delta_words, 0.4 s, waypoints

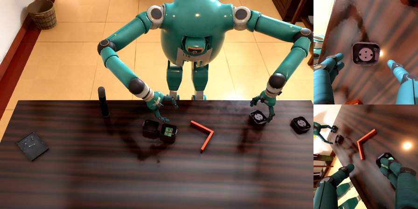R 77 1023 794, 69 72 -6, -60 53 -59, 61, tips 0 -36 146, 12 43 148, -12 42 148. L 565 1105 864, 0 100 1, 43 1 -90, 103, tips 0 61 146, 12 -59 147, -12 -60 147. Base. Camera 1935, 1 77 64, 100 -1 0

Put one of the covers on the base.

R right 0 open 33t500480499i500513498m500513498 L right 3 down 6 near 1 tipaway 0 open 1t500500500i500499500m500500500 B500500500
